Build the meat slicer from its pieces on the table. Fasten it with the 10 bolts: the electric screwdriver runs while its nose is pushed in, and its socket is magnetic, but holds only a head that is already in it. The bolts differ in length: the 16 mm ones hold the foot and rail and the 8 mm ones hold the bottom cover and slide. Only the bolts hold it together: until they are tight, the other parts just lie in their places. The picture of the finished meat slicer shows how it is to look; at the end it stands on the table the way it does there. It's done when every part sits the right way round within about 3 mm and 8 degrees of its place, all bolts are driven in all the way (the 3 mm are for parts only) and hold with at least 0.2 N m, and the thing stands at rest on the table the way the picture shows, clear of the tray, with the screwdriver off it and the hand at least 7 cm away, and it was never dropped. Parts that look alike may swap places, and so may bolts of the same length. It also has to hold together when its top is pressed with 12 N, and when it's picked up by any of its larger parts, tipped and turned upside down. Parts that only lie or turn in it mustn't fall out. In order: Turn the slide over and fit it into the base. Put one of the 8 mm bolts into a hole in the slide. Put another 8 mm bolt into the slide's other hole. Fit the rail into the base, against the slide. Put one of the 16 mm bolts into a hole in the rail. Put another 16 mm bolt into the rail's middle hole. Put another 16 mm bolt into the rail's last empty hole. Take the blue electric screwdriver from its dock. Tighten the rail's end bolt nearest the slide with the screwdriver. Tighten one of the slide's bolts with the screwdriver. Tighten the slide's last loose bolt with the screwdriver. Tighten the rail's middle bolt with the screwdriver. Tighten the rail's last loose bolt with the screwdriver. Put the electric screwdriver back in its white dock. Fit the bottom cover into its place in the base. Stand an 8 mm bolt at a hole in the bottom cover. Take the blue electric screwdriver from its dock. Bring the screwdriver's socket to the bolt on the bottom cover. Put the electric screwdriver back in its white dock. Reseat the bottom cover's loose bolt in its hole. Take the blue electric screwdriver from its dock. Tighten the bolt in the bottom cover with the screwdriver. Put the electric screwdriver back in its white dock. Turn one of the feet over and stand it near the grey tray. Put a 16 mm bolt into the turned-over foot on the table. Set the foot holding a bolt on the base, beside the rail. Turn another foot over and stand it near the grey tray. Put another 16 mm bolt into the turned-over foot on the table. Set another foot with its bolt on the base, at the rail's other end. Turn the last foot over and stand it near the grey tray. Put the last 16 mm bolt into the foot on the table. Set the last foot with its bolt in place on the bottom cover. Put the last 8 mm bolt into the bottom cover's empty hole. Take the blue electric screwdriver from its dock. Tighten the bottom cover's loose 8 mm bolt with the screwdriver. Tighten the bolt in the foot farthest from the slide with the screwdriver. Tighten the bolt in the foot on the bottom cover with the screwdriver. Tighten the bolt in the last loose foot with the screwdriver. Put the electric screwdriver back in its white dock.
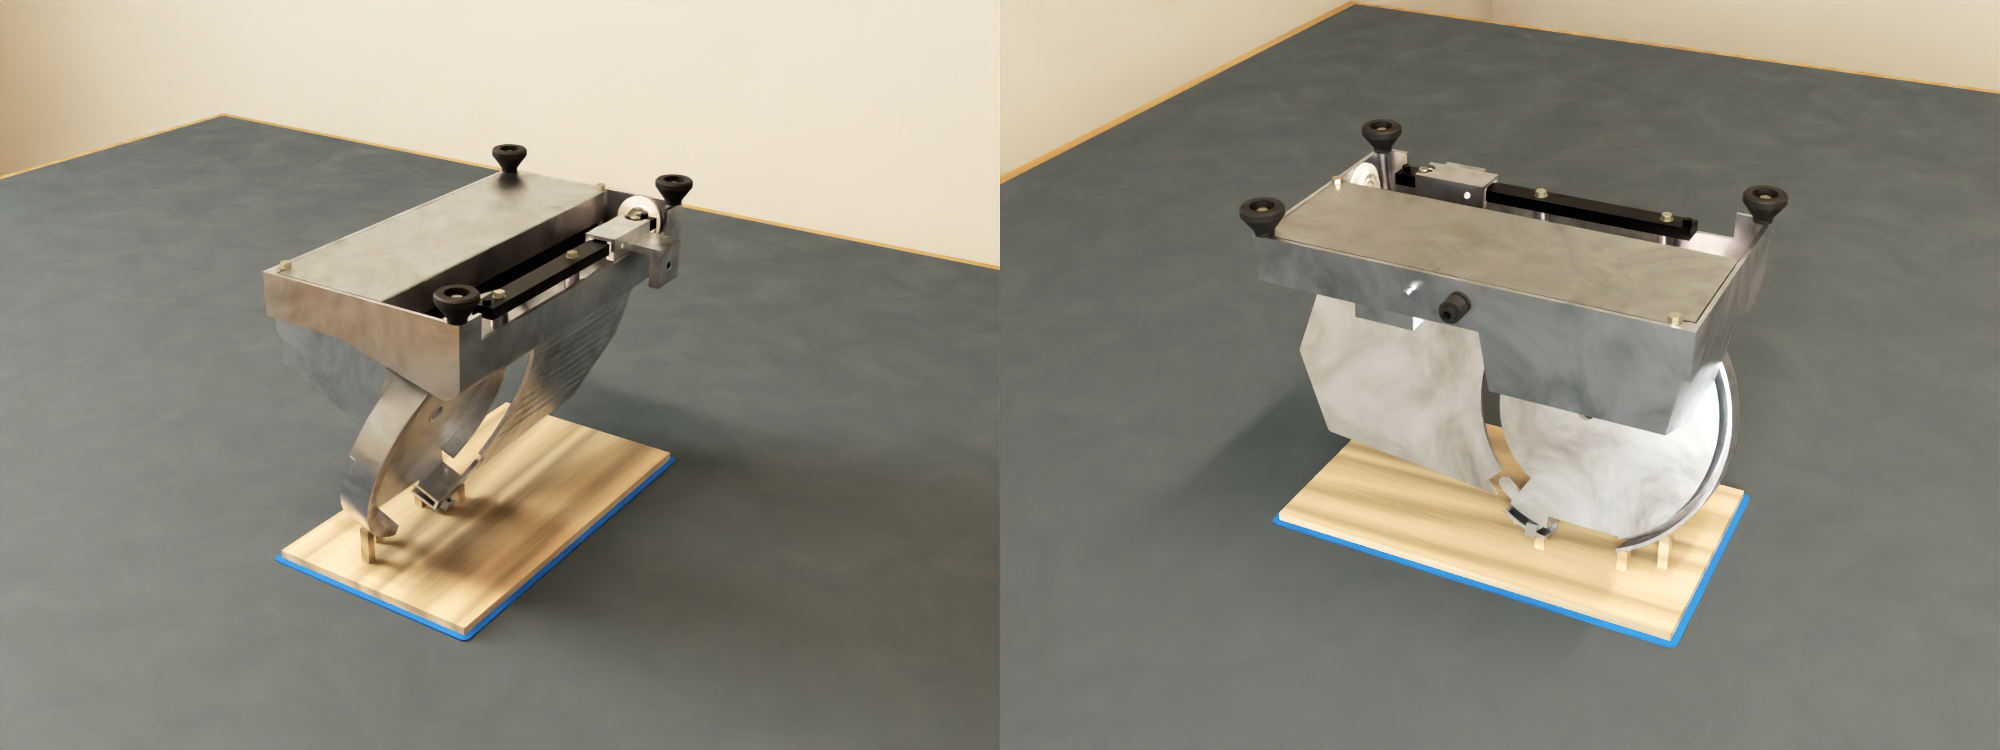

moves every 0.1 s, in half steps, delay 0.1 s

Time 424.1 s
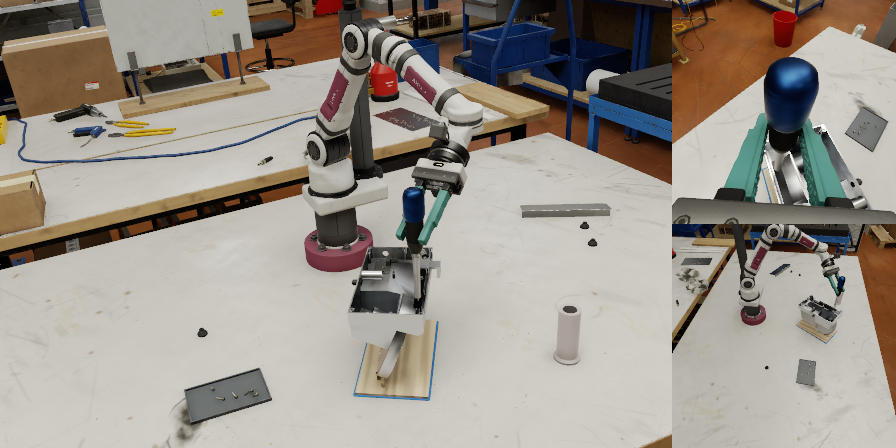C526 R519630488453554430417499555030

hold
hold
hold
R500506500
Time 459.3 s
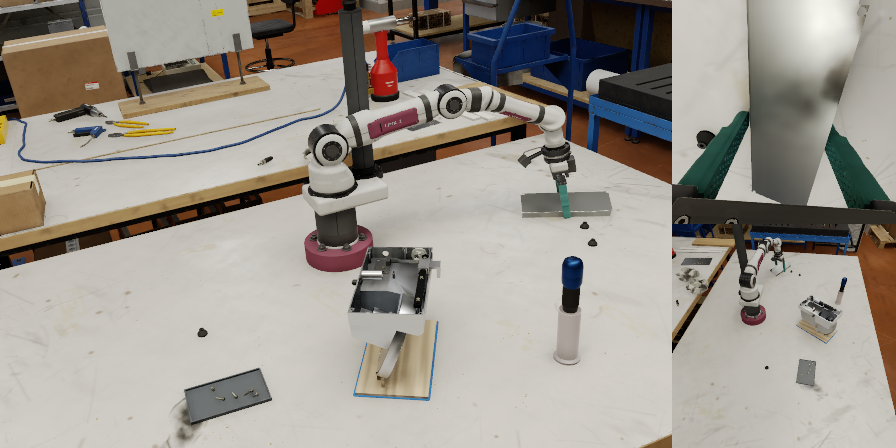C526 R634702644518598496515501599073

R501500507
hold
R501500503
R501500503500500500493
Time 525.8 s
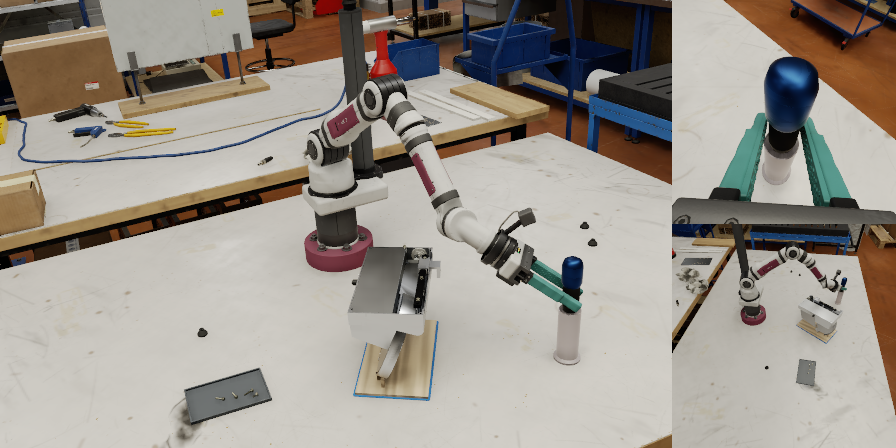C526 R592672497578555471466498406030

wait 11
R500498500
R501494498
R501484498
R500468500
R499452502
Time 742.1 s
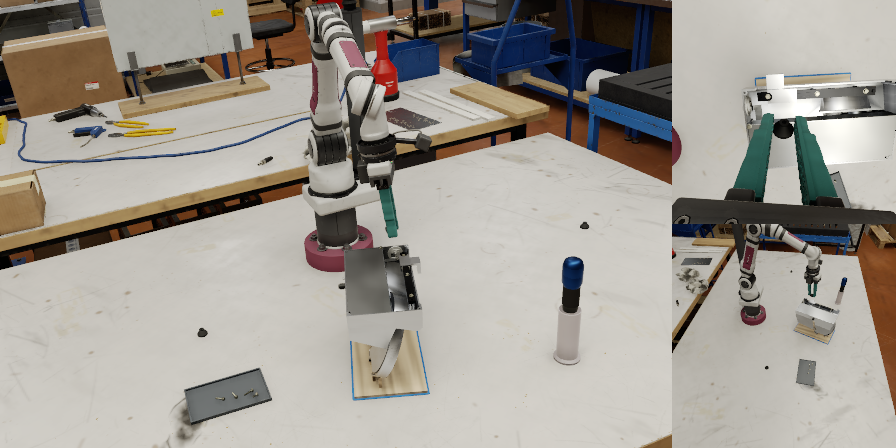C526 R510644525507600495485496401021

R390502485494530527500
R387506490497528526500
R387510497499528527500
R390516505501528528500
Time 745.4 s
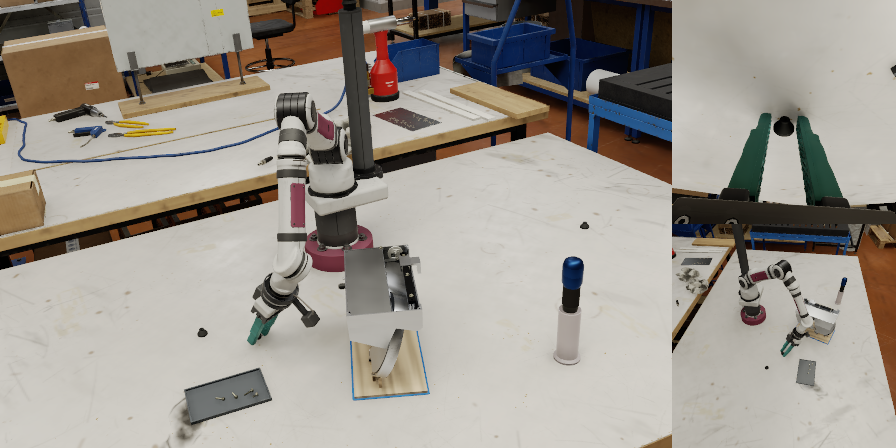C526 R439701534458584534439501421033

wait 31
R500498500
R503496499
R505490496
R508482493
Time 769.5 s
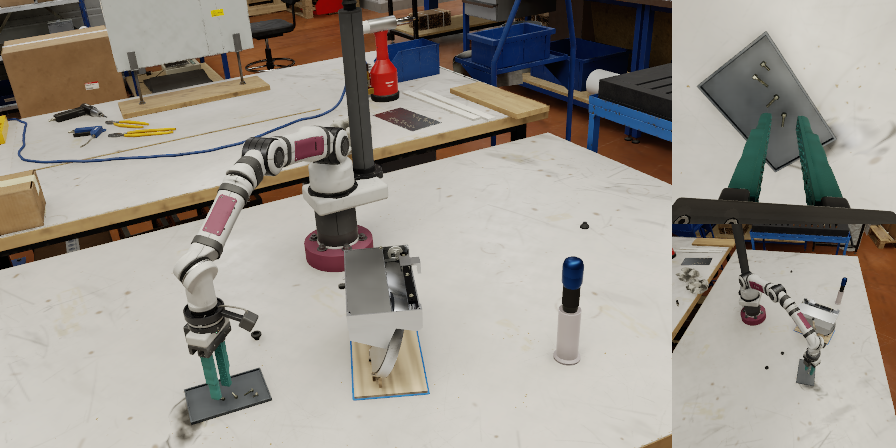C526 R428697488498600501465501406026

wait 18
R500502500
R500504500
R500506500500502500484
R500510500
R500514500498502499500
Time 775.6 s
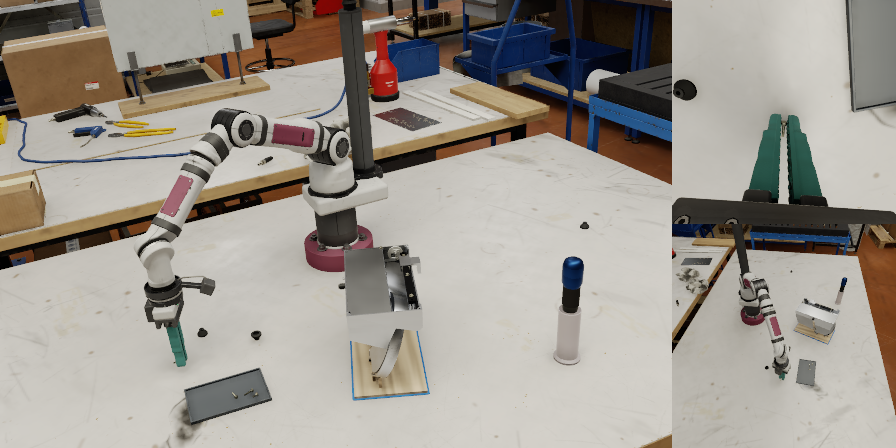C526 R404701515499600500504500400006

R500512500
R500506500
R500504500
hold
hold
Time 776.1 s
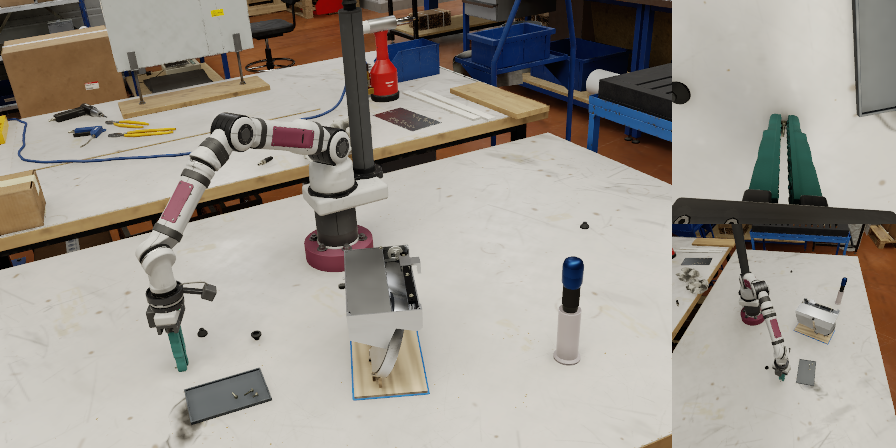C526 R404703515498600500504500400006

hold
hold
hold
R500502500500500500520
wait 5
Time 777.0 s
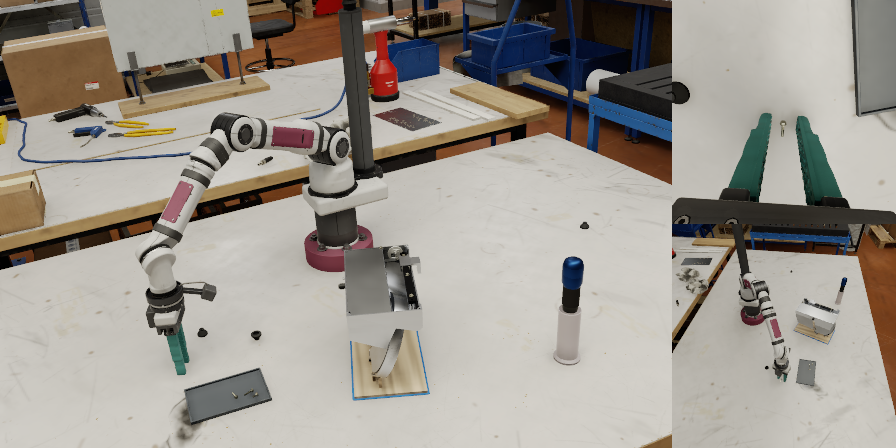C526 R404703515498600500504500400026

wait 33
R500496500
R499490502
R499478502502498501500
R501472503502494501500
R502472505503488504500
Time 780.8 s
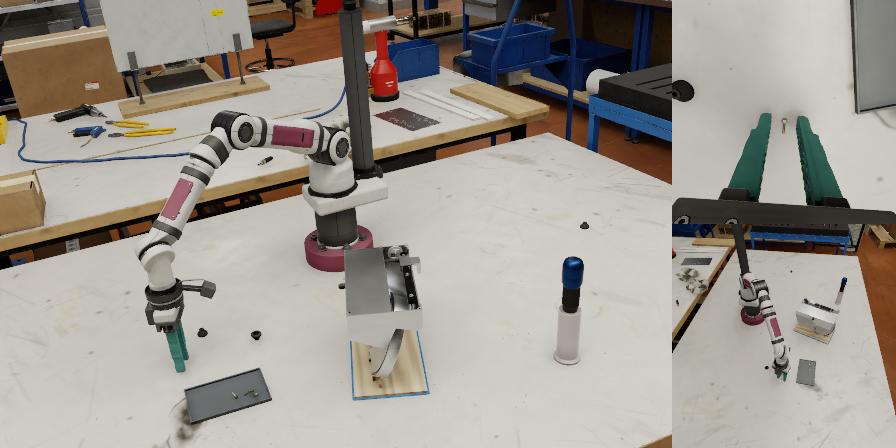C526 R404701515498600501504501400026

R501478510506480506500
R500482512510474508500
R502490513512470507500
R501492514514466508500
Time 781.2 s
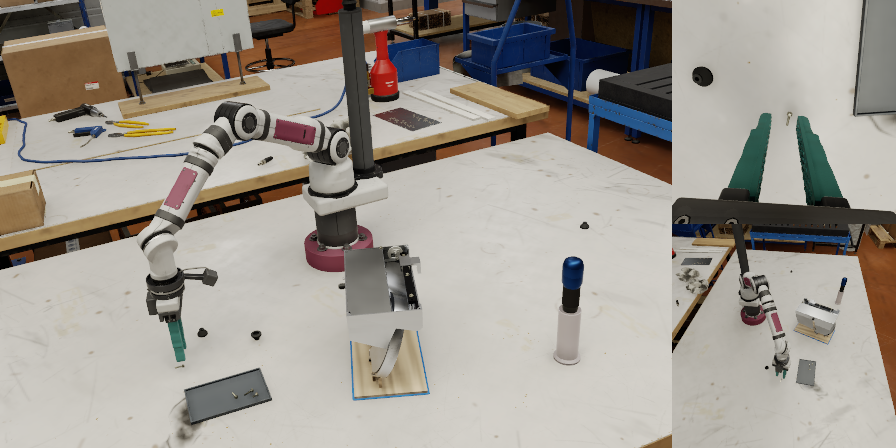C526 R404695517493600505521506402026

R501494514514466508500
R501496514514466508500
R500496516514466508500
R499494513514466508500
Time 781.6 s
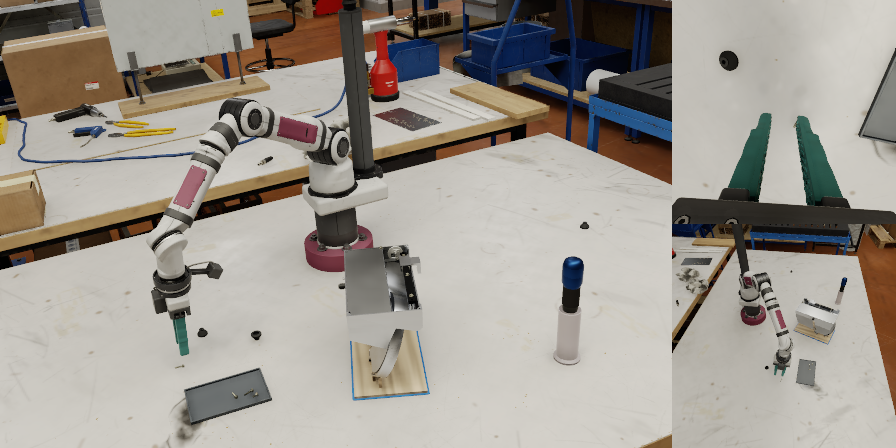C526 R404694520485598512545518412026

R499496513517466507500
R499496513517468507500
R499496513515468506500
R499496511515466506500
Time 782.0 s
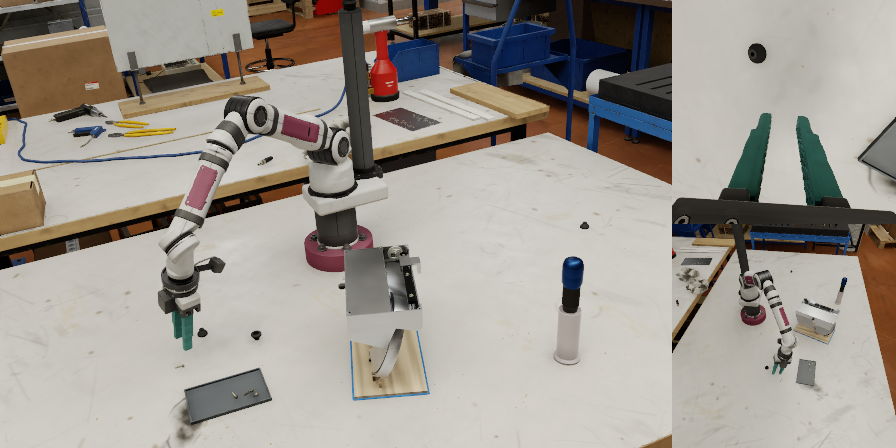C526 R404693522476595518564530429026

R499498511518466505500
R500498509518468505500
R500498509518468505500
R500496509516468504500
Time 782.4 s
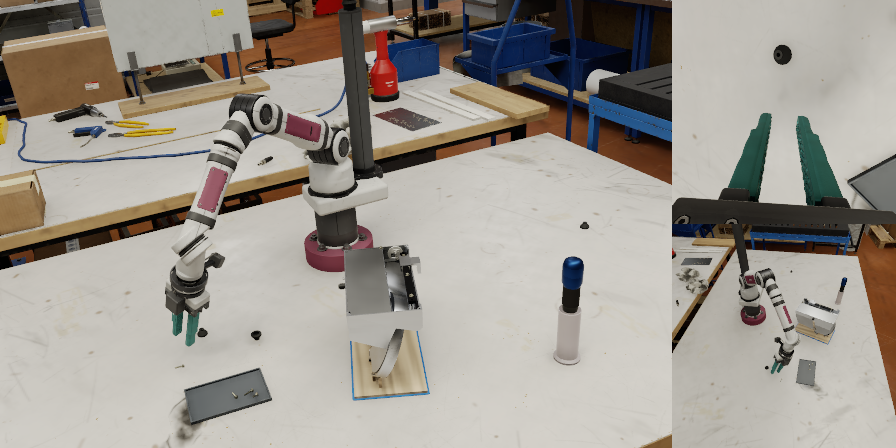C526 R404692524468592522576539448026

R500496509517468502500
R500498509519468503500
R499498506519468503500
R500498504519468503500
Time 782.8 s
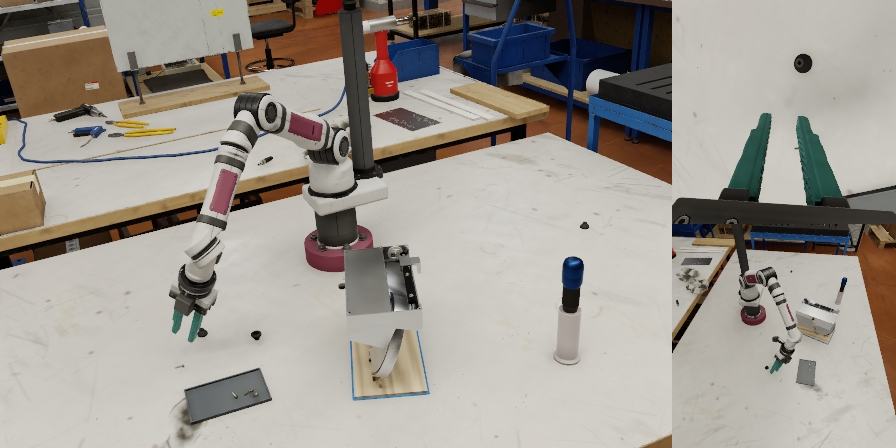C526 R404692526460588525585546474026

R501498503519468503500
R499498502519468503500
R499498502519468503500
R499498502519468503500
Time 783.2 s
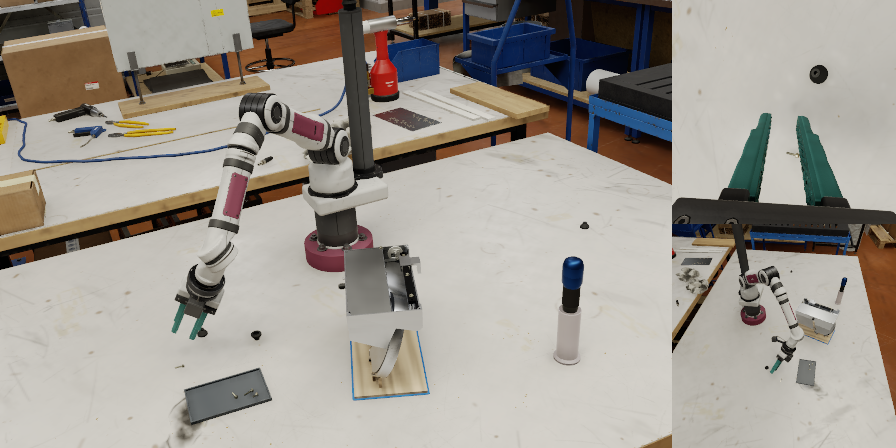C526 R404691526451584526587550502026

R500498500519468503500
R501498498519468503500
R501498498520468502500
R499498497520470502500
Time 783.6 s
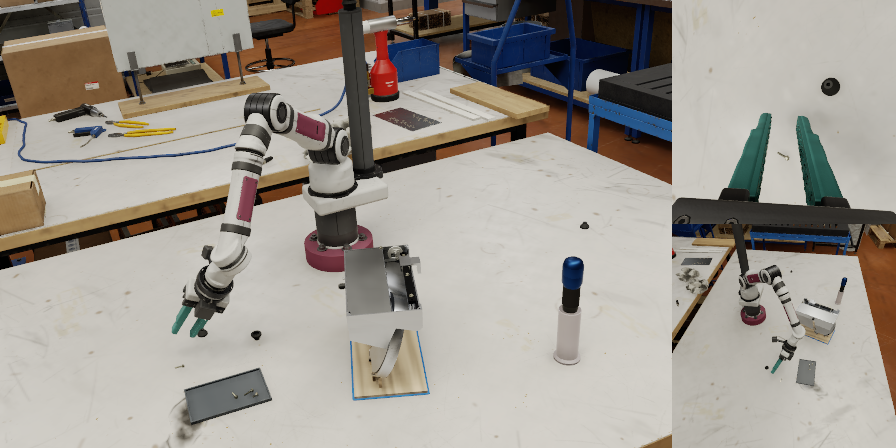C526 R404691526443579524582550530026

R500498496520470504500
R501498494520468504500
R502498492519468503500
R503498490520470502500
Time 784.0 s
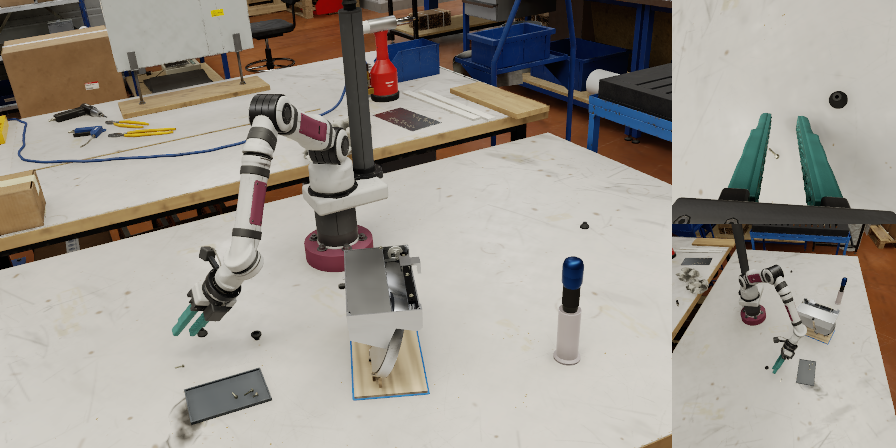C526 R404691525436574522570545555026

R503498490521470503500
R503498490520470504500
R506498489520468504500
R508498486521468503500
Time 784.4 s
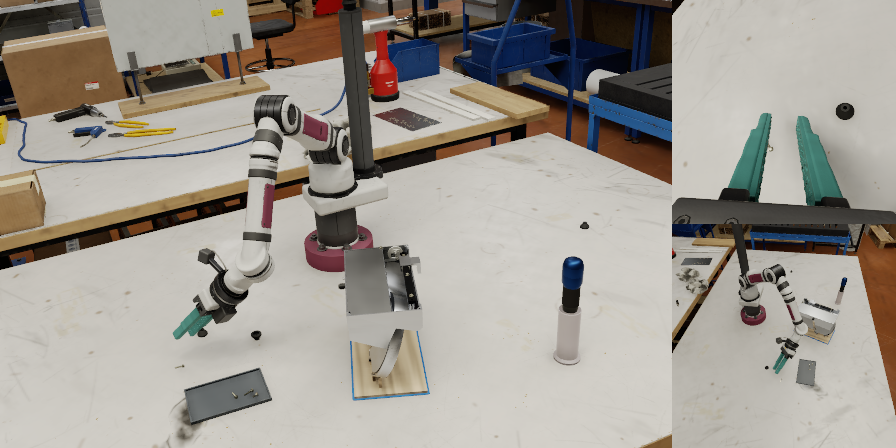C526 R405691523429568516552535578026

R506498485520470504500
R508498486520470504500
R509498484520470504500
R509498484520470504500
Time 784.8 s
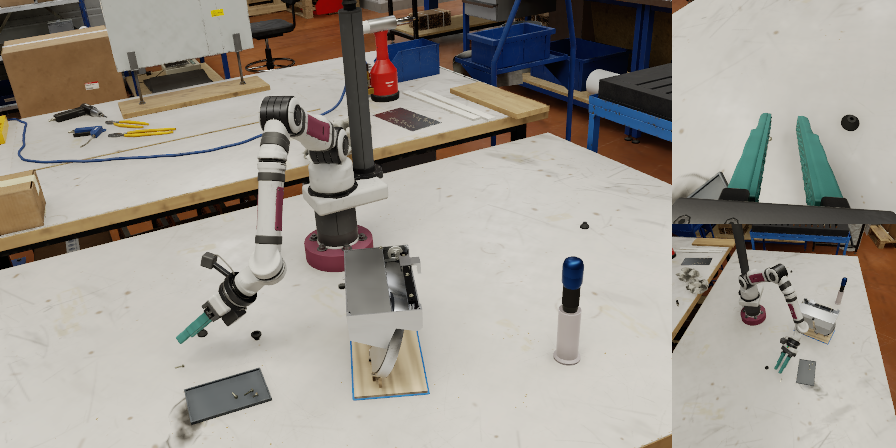C526 R407690520424564509530522593026

R509498484520470504500
R511496481520468504500
R511500481519470503500
R506508485516474504500
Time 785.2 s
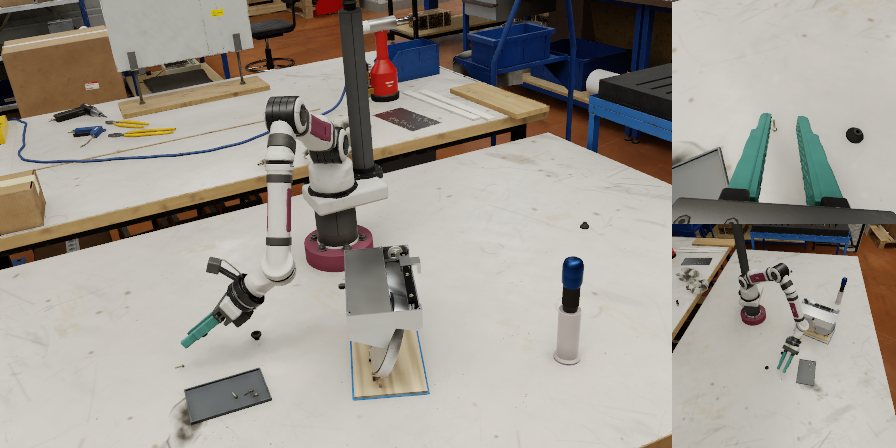C526 R410690516420560501507508599026

R501518487514480503500
R496526491510486503500
R491530495504492502500
R492524498
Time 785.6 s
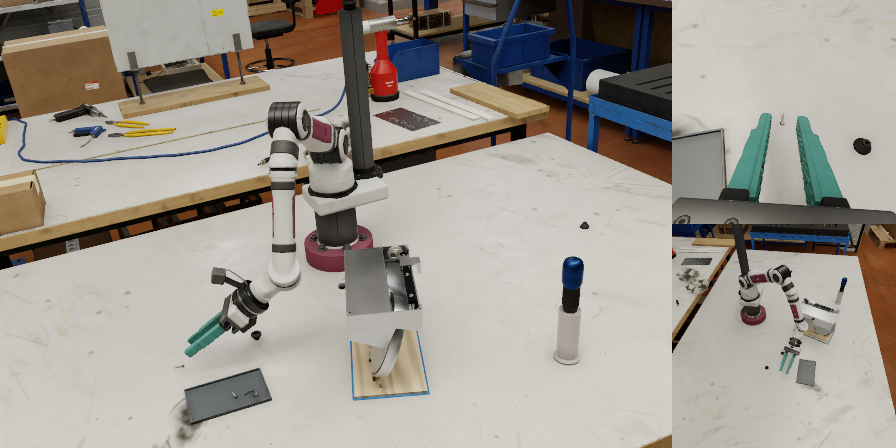C526 R409694514419558496494499600026

R496518500
R497508501
R497502501
hold
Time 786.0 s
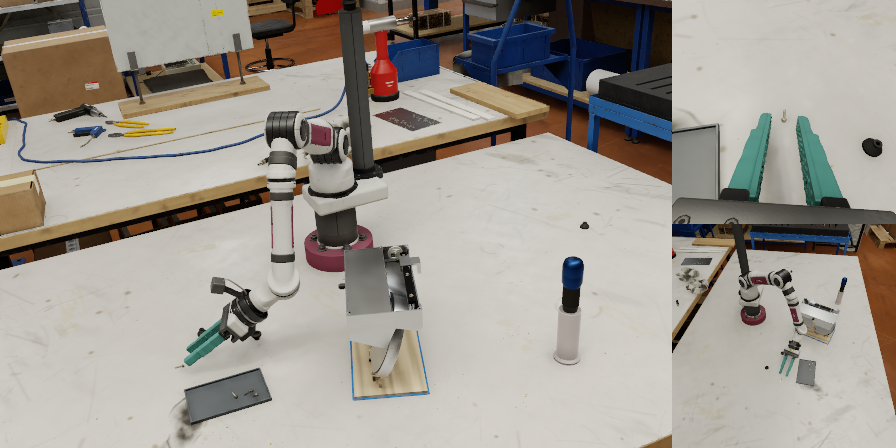C526 R408697514419558495493499600026

hold
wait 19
R497502501500500500487
R493504501
R488506500
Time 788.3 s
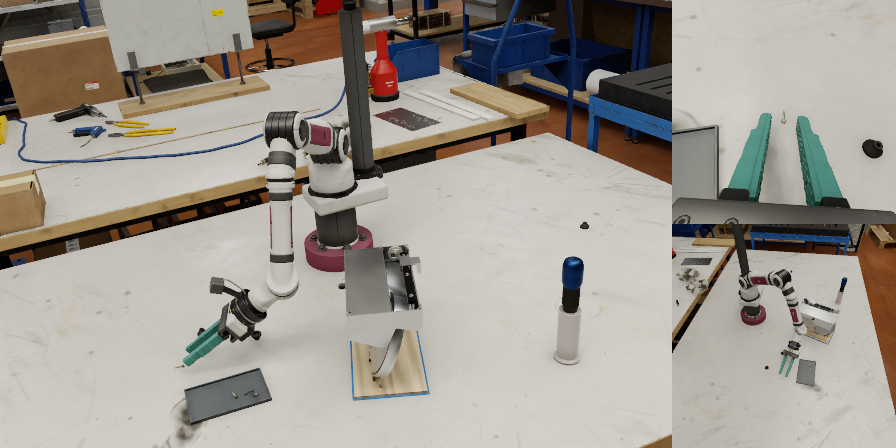C526 R408698514419558495493499600025

R487508499
R485510498
R487512499
R490512501
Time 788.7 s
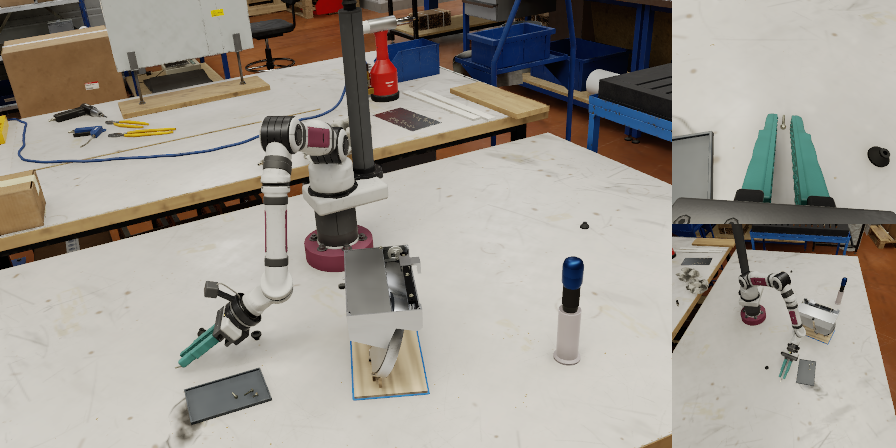C526 R404700514419559495493499600013

R493510501500498500500
R496508500
R498506499
R500504500
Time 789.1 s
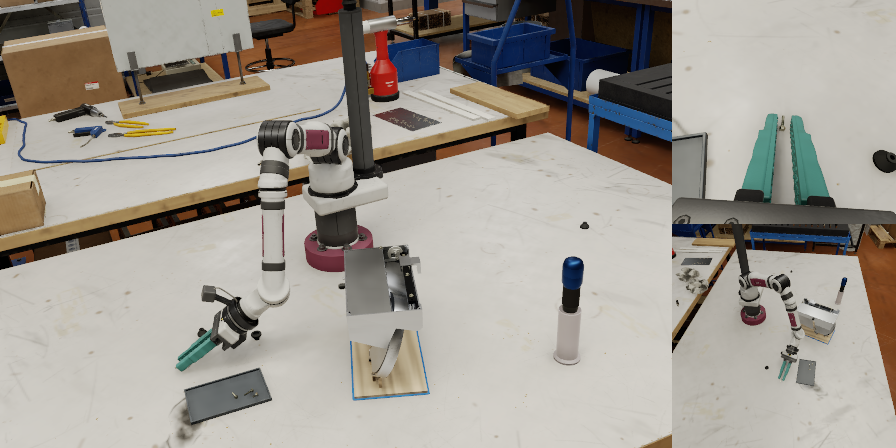C526 R403702514419559495493499600013

hold
hold
R500502500500500500487
hold
hold
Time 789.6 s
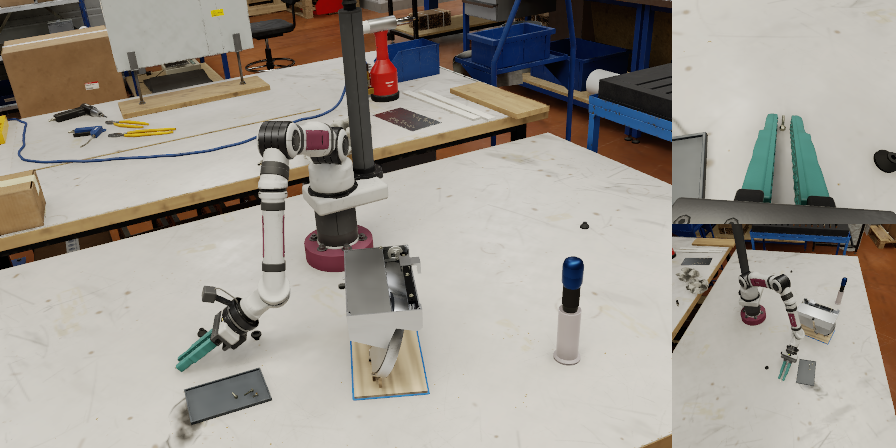C526 R403702514419558494493499600012

R500502500501500498500
hold
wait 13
R500500500
R500498500
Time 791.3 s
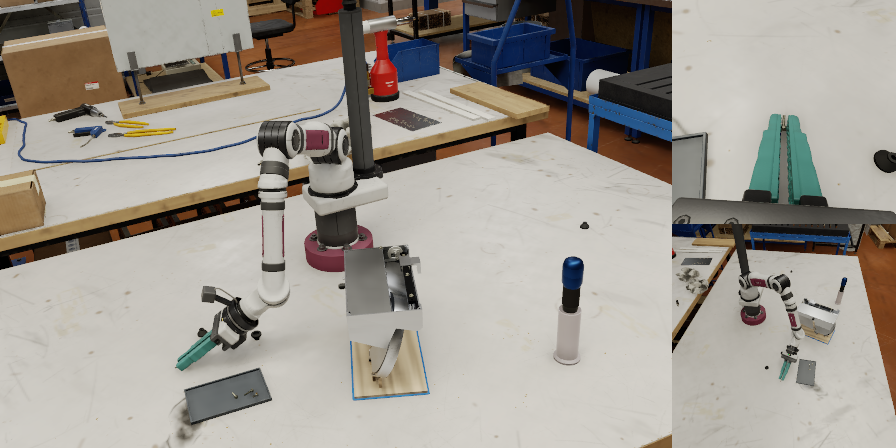C526 R403702514419559495493499600006

R499488502
R498476504500502500500
R498462512501506498500
R494450527505512496500
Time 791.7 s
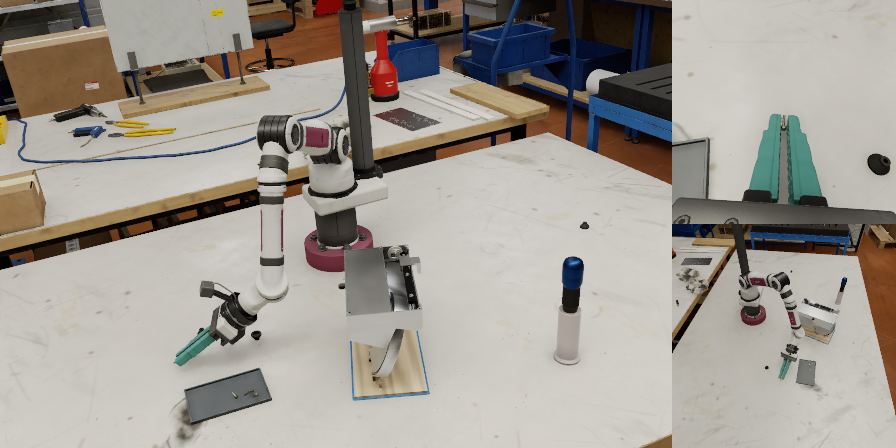C526 R403697515420559496494499600006

R491442541507518492500
R490442556507524488500
R493446567508528482500
R501454569508528477500
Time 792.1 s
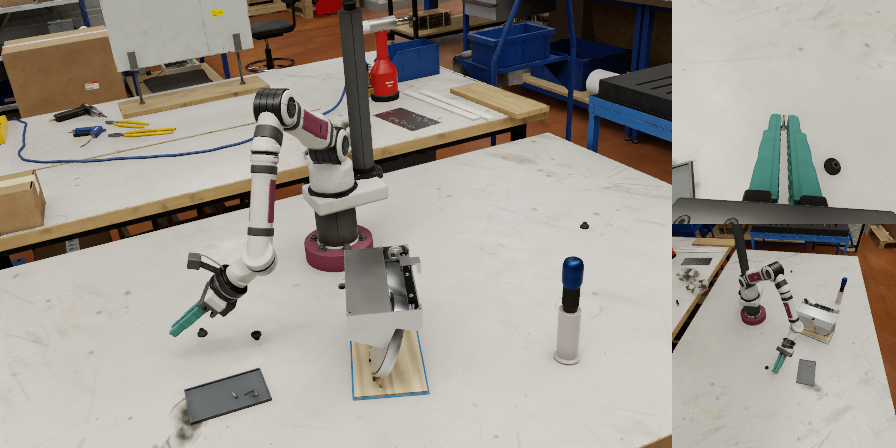C526 R401685527426566511509494599006

R509464562505526475500
R516474554504524472500
R522482547501522469500
R528490536500520468500
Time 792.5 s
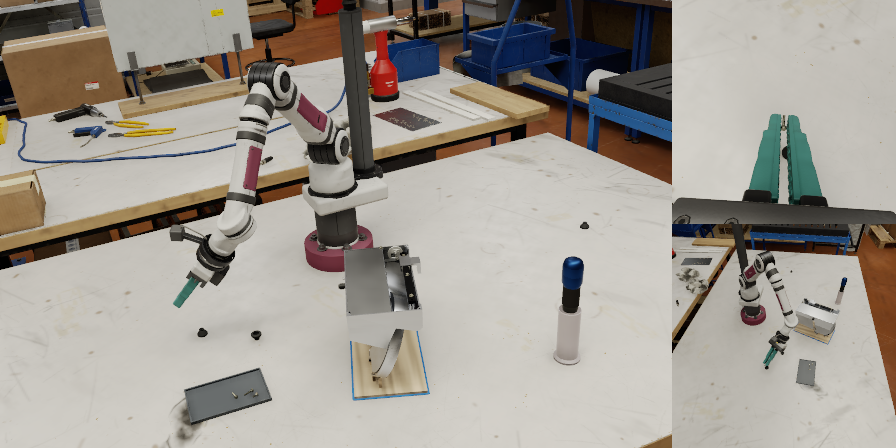C526 R404679537441577523523489597006

R534496530499516465500
R538500523495514463500
R540502515493512464500
R541506509491510463500
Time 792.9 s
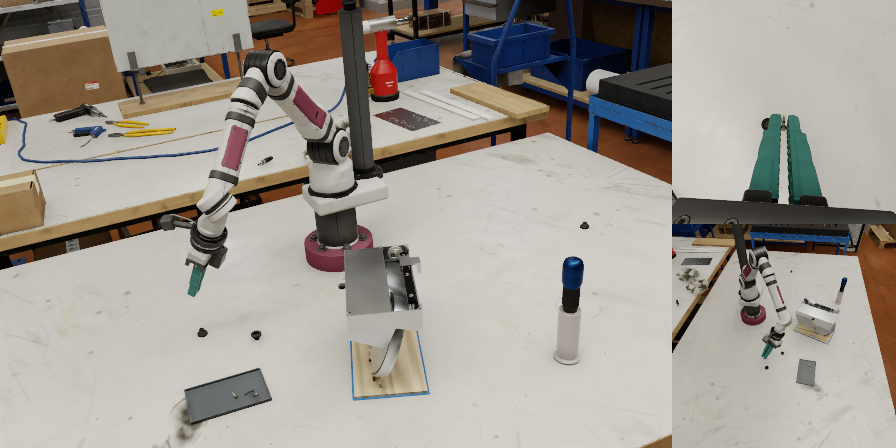C526 R412678543465590526531485594006

R544510504490508465500
R544510499487508465500
R544510495485506464500
R544512490485506464500
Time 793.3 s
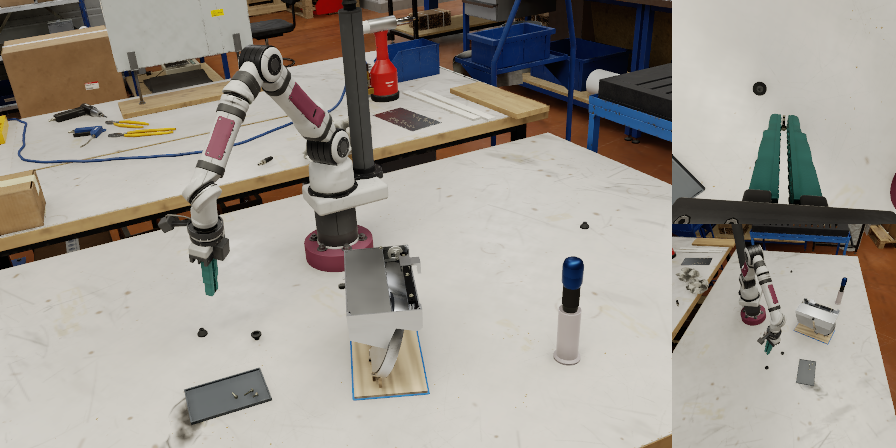C526 R422680544493598518532485593006

R543512487483506465500
R543512485480504466500
R540514481479506468500
R538514477479506468500
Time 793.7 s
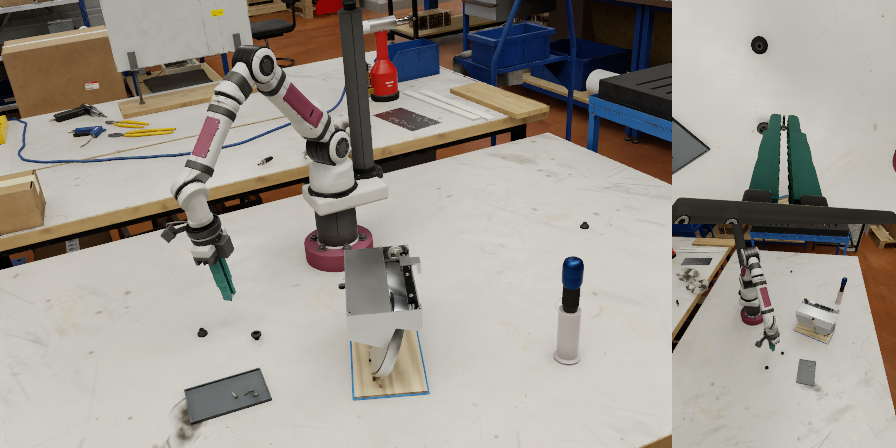C526 R431682541515599507532488594006

R536514476478506470500
R531516474476508473500
R525520475477510476500
R518526480481508480500
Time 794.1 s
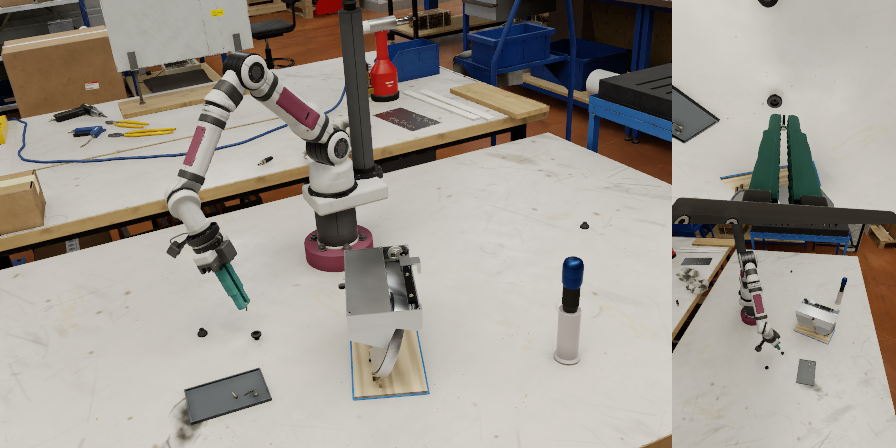C526 R438685536535593491536496593006

R510532485487506486500
R506534489492504493500
R503530495495502497500
R501522498
